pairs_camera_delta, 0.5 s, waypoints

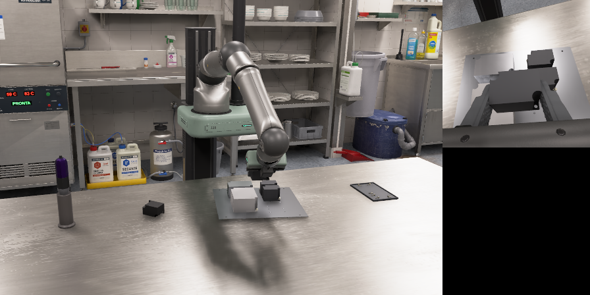R 120 76 1397, -9 40 91, 99 -1 11, 54. Base. Camera 595, 2 -96 -29

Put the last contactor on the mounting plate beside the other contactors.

position x=-1 y=+0 z=+0 rotation rx=+0.0 ry=+0.0 rz=-0.1 grip=-10 | base forward=+1 left=+58 turn_left=+0.0
